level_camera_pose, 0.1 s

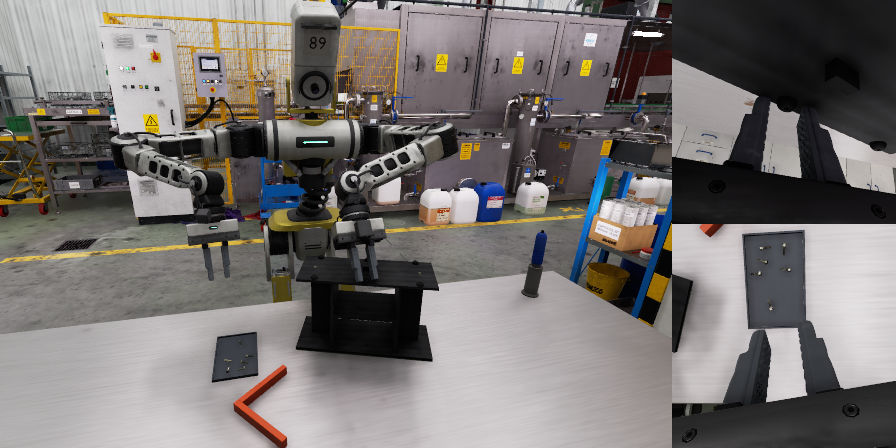R -266 386 730, 14 94 -32, -92 0 -40, 24. L 70 365 688, 18 82 -54, 95 -1 30, 24. Base. Camera 570, 0 34 94, 100 -1 0
R434597432514594468408500460024 L517591422518582446595499530024 B500500500

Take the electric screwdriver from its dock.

R434597432513594469408500461024
